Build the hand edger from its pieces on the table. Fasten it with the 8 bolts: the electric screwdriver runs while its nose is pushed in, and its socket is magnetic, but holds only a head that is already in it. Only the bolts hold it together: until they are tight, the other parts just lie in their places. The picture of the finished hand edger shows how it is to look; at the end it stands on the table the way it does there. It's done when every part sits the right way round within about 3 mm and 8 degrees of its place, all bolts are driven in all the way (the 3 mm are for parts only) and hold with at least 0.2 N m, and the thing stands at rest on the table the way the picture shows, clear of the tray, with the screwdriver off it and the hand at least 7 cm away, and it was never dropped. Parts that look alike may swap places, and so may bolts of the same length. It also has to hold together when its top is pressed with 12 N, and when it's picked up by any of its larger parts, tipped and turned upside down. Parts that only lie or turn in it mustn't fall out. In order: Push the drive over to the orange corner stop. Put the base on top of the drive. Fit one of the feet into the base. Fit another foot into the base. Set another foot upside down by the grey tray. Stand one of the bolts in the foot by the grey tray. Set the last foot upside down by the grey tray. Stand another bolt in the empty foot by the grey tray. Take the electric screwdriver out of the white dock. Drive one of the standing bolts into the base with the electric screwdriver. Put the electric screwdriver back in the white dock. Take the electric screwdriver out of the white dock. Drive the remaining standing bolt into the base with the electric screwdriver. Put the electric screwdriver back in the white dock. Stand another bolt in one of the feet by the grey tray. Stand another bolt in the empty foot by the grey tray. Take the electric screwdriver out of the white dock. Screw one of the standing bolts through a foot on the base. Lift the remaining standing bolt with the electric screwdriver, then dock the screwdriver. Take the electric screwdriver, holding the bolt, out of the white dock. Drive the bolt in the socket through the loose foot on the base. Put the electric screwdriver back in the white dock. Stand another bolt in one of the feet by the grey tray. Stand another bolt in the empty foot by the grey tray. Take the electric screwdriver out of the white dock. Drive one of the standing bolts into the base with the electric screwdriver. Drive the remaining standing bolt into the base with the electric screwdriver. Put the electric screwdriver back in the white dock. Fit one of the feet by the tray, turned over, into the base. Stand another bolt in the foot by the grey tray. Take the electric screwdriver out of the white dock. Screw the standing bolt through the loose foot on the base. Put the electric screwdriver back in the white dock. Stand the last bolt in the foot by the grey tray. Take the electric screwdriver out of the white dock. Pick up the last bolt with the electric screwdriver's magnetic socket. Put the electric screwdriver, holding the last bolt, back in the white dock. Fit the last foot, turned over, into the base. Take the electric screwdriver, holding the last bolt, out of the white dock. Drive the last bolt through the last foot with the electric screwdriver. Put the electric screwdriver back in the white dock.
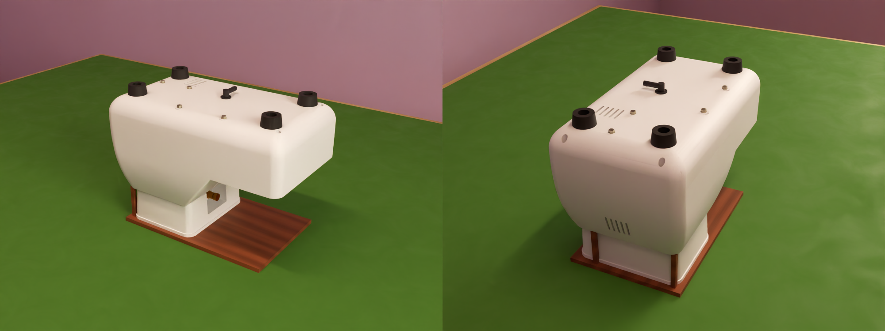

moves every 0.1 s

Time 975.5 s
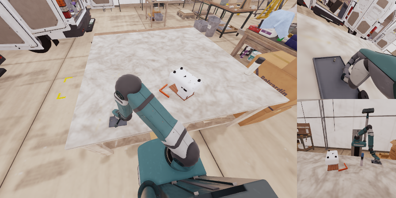C553 R431698347480598502432485572000t518540605i519551606m507545563e482567312

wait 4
Rt500501500i500499500m500500502
Rt500499501i500504501m500500504
Rt500497501i499506501m500499506
Rm499498508
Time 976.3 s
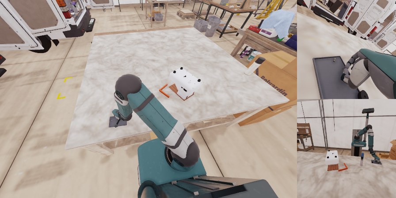C553 R431699347480598502432485572000t518538606i519556607m507544568e482567312

Ri499503501
Rt499495500i499505500m500499504
Rt500495500m500500502
Rt500496500
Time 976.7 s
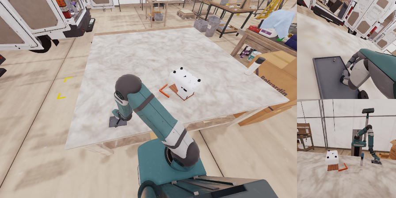C553 R431699347480598502432485572004t518533606i518561607m506543574e482567312

hold
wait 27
R500498500i500501500
R501491501
R503484502500501500500t500497500i500503500
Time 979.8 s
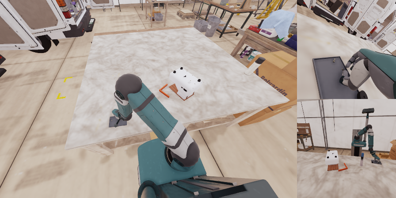C553 R431697347481598502432485572005t518532606i518562608m506543574e483566311

R507487506500502500500
R509494509500502500500
R506499507500502500500
hold
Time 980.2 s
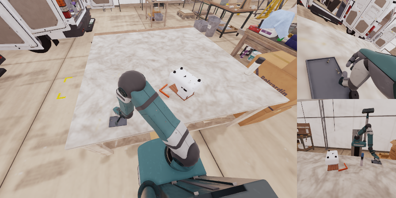C553 R433693349481598503434485574009t518530606i518564608m506543574e486563311

hold
hold
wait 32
R500500500499501501500t500502500i500499500
R500501499497504503500t500504499i500496499m500500498
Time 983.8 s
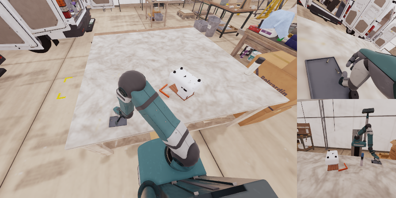C553 R434693350480598503435485574009t518530606i518564608m506543574e486563312

R501503499495507505500t500505498i500495498m500500497
R502504500493510507500t500505498i500495498m500500497
R502504500491512509500t500503499m500500497
R502504499491513509500t500503500i500498500m500500497
